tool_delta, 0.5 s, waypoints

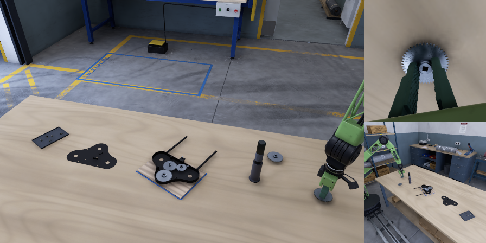R 562 913 768, 0 100 0, -63 0 -78, 21. Base. Camera 923, 0 59 81, 100 0 0

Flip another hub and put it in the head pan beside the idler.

R500500462500500500492 B500500500
